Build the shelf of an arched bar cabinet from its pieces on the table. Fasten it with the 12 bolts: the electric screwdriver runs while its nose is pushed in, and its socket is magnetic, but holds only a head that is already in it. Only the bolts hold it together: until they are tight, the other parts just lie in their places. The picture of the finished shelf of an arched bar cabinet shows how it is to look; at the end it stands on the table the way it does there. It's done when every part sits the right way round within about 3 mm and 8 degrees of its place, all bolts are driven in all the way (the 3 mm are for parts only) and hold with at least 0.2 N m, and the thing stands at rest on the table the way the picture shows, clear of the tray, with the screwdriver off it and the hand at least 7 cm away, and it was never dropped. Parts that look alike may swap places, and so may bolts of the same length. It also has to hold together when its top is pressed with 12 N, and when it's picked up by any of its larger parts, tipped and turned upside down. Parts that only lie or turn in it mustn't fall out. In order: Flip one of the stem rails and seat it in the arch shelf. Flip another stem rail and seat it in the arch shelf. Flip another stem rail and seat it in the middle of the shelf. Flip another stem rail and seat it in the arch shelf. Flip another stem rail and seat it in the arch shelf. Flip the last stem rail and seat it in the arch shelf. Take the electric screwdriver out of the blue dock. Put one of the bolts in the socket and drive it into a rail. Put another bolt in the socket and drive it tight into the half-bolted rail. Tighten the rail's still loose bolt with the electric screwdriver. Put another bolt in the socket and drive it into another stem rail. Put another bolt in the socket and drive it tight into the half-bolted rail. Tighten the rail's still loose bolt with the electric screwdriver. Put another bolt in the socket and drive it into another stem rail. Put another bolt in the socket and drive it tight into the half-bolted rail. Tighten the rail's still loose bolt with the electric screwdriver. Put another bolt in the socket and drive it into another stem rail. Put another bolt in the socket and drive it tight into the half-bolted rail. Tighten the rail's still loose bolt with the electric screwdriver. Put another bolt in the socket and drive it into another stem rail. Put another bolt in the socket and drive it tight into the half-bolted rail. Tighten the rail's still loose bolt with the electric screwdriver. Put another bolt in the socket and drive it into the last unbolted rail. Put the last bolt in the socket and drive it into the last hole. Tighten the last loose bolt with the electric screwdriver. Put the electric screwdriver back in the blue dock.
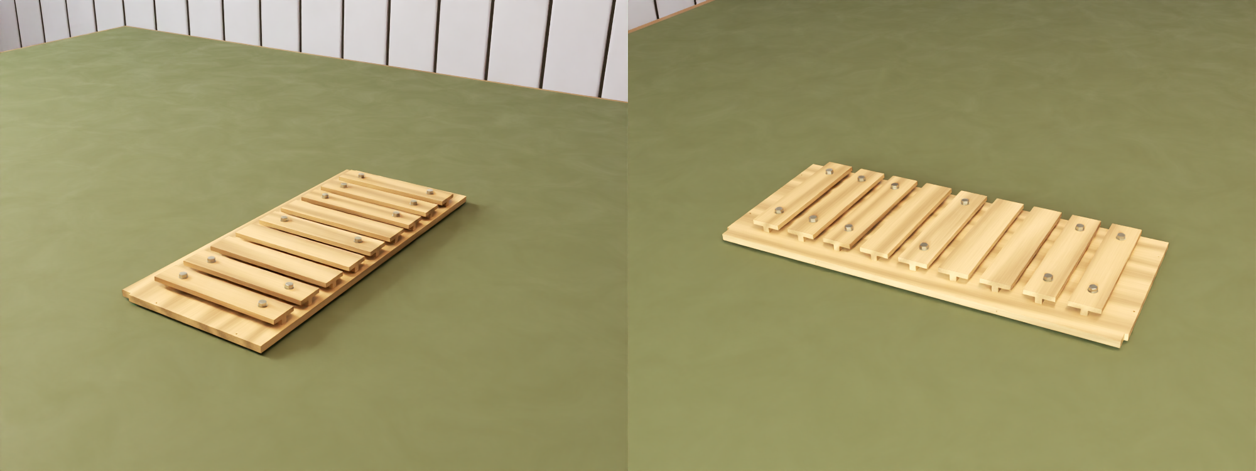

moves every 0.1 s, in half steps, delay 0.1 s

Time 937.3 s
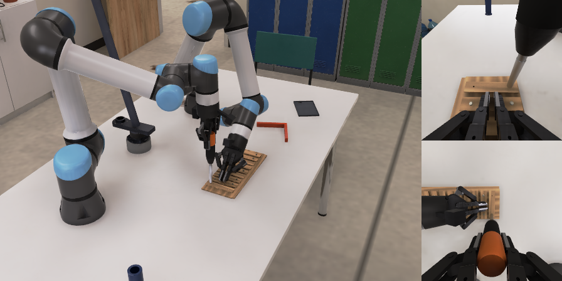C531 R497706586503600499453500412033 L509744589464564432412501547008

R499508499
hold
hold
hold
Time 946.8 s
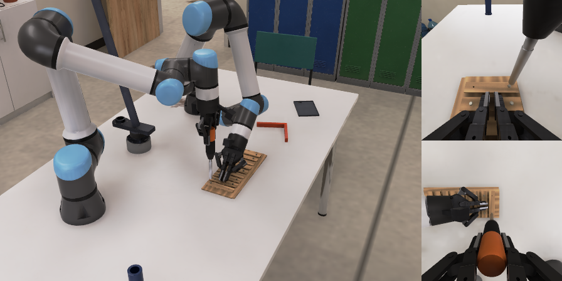C531 R497701587503600499453500412033 L509744589464564432412500547008

L514478523503500497500
L523468537501500493500
L533470553501500487500
L541480569502502480500
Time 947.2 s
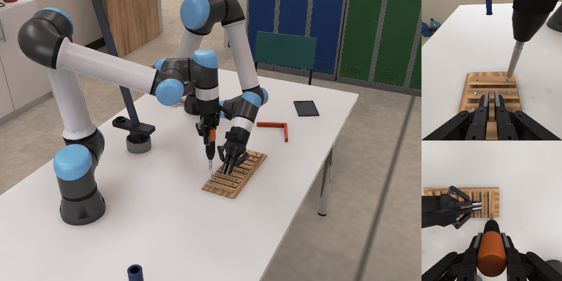C531 R497702587503600499453500412033 L513739596467566432412503547008

L547488580504504474500
L551494586506504473500
L553496588507502471500
L556500590508504470500
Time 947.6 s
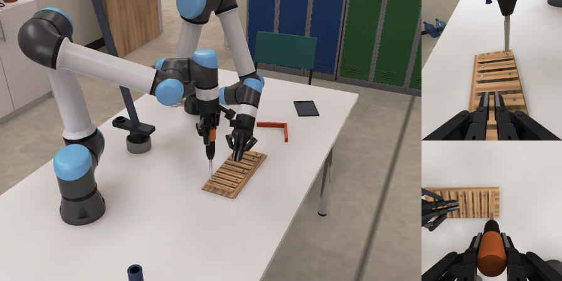C531 R497702587503600499453500412033 L523737613478572434415519549008

L556502593510504471500
L556504593513504474500
L556506590513504474500
L556508590514504475500
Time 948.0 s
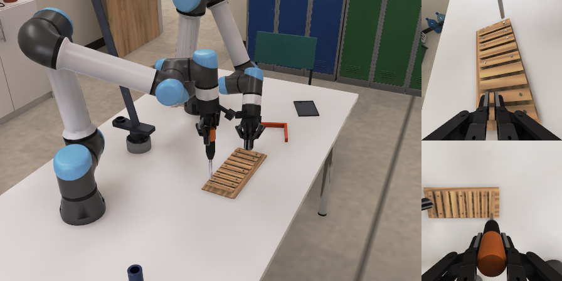C531 R497702587503600499453500412033 L536737633492579439421533552008

L557506592517504478500
L556502590519504479500
L556498590519506479500
L554498589520506480500
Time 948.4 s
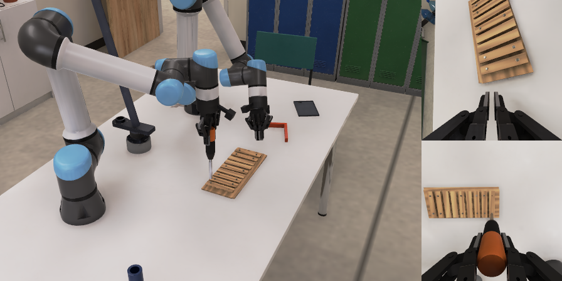C531 R497702587503600499453500412033 L548738652504585447429539559008

L553500591520506483500
L553502591520508486500
L552502592522508487500
L553500593522510487500
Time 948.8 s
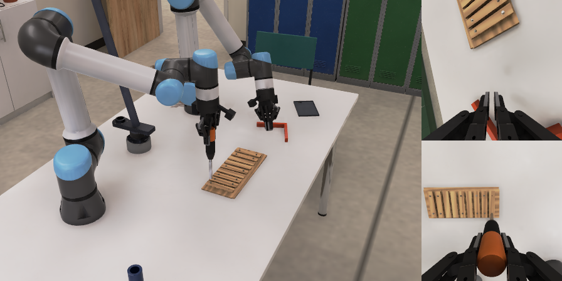C531 R497702587503600499453500412033 L559738671511590458438539568008

L556500593522512490500
L557500592522512493500
L557498592521514495500
L556498593521516495500
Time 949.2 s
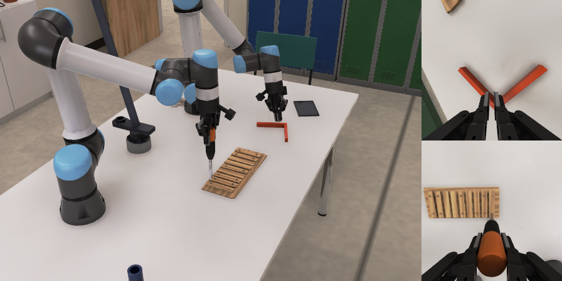C531 R497702587503600499453500412033 L571738691514594470447533578008

L558498595521518497500
L556498593520518499500
L552498592521520500500
L550498594520522502500
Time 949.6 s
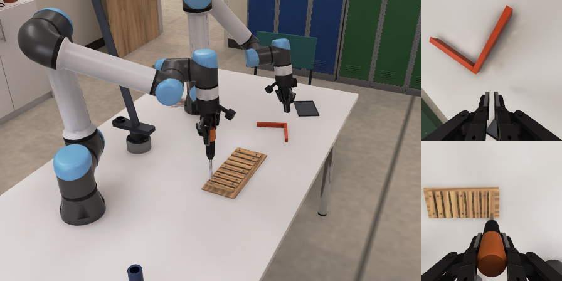C531 R497702587503600499453500412033 L583738711513597481459523588008

L550498594519524503500
L552498592517524505500
L552498592516526506500
L550500588516526506500
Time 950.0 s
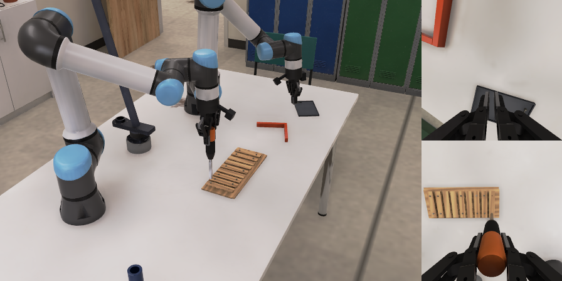C531 R497702587503600499453500412033 L595737731507599491475510596008

L548504584513526506500
L542510573510522507500
L533516556509518505500
L523520537506512503500
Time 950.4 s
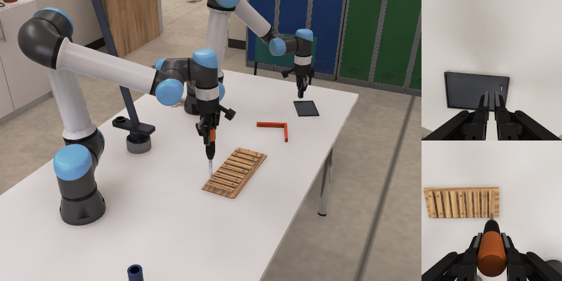C531 R497702587503600499453500412033 L604738747501600498492502600008

L512520516504506501500
L503514505
L501506501
hold
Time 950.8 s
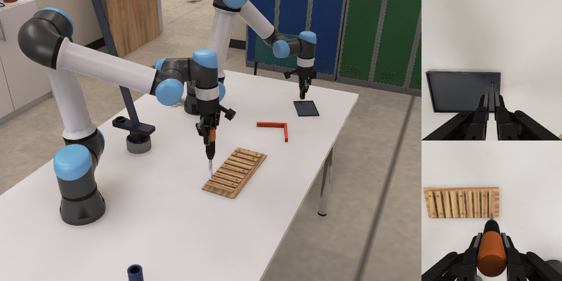C531 R497702587503600499453500412033 L607742751500600501497499600008

L500500500
hold
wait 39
L500504500
L500510503500502500500
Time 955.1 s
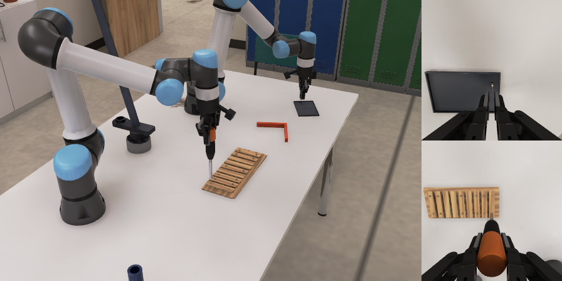C531 R497702587503600499453500412033 L607742751500600501497499600008

L500514503500504500500
L500518500
L500520500500502500500
L500518500
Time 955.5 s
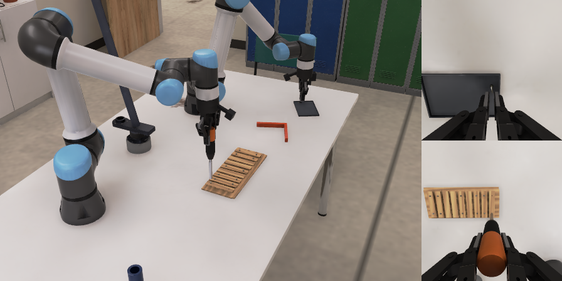C531 R497702587503600499453500412033 L607746751500600501499499600008

L501510499
L500506497
L498504496
L498504496
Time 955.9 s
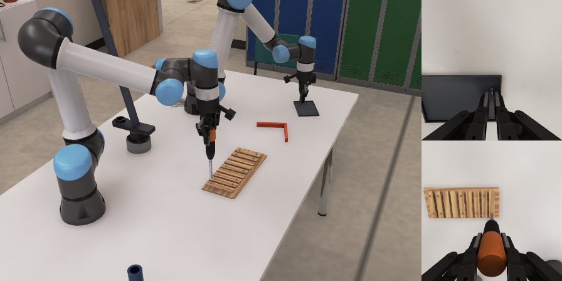C531 R497702587503600499453500412033 L607748751500600501499499600008

L500504494
L501502496
L501500496
hold
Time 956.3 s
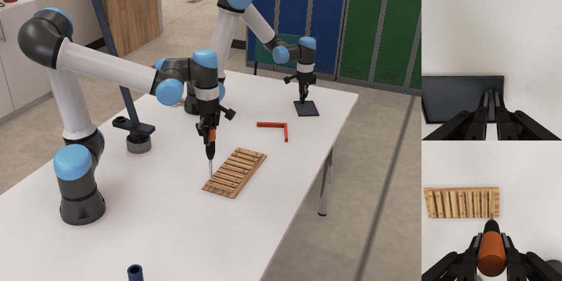C531 R497702587503600499453500412033 L607748750500600501499499600008

hold
hold
hold
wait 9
L499500499
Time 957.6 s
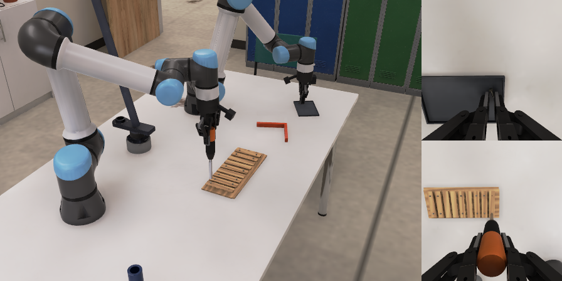C531 R497702587503600499453500412033 L607748750500600501499499600008

L496500499
L494500497
L496500502
L497500506
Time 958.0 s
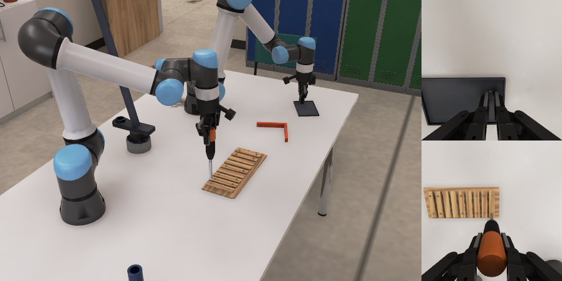C531 R497702587503600499453500412033 L606748749500600501499499600008

hold
L500502503
L499502501
hold
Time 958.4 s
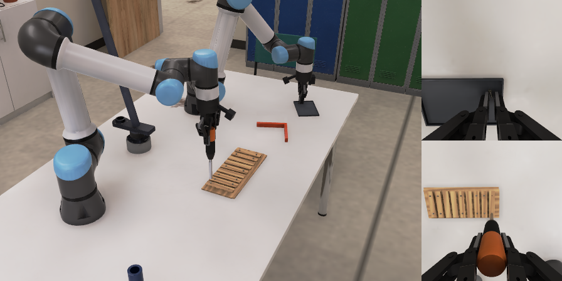C531 R497702587503600499453500412033 L606748750500600501499499600008

L500502500500502500492
hold
L500502500500500500500
hold
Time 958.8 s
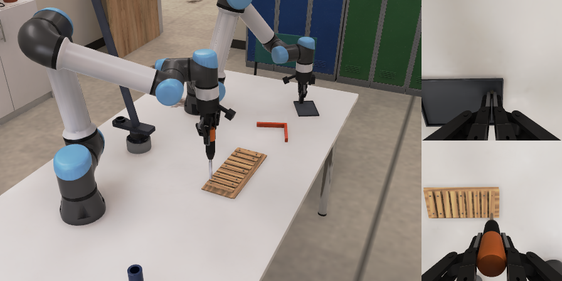C531 R497702587503600499453500412033 L606748750500600501500499600002

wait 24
R501498501 L500500500
R508498509503500497500 L500494500
R515498522505500494500 L499486499
R526498537509500492500 L495478493497496500500
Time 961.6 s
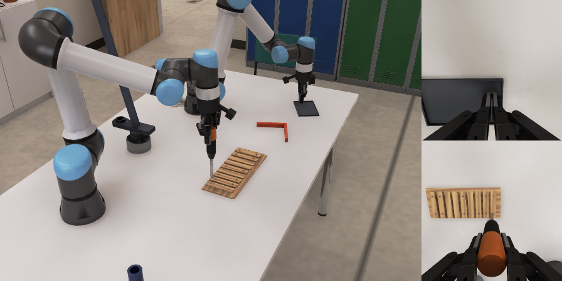C531 R498702588504600500453502412033 L606747750500600501500499600002

R538498550514500491500 L488474481493492502500
R549496562519500488500 L477476463489486503500
R554492572520502486500 L466480442485480505500
R557494578523502486500 L456492426479474508500
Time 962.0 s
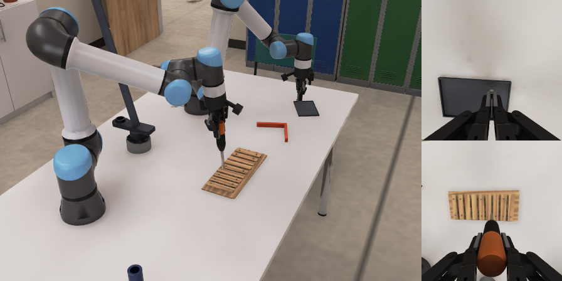C531 R507701600512599510453515413033 L602742744499600495492505600002

R558496579523500486500 L450500415477470511500
R559498577525500487500 L445502408474466514500
R559496575525500487500 L444502407474466514500
R559494575525498487500 L441502404474468517500
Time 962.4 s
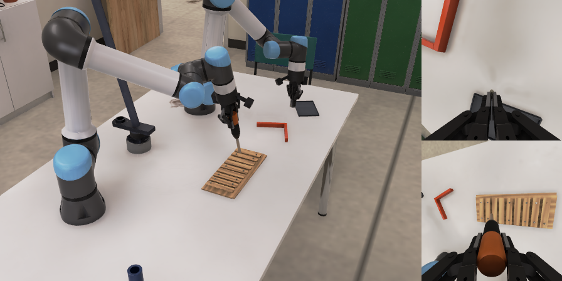C531 R520701616520594526455533417033 L591742726494597478468519593002

R555492573525498487500 L440498406474468520500
R548494567522498490500 L440500408476468524500
R538494556519498490500 L444502410477470525500
R529496539514500494500 L443502408479472527500
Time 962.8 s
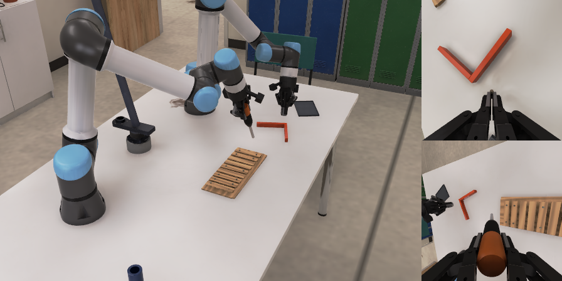C531 R531700631526588541459548422033 L578742706487591461444526578002

R520498523510500495500 L441498407479474527500
R509496511 L440496406479474529500
L441496407482476532500
L443498408483480533500
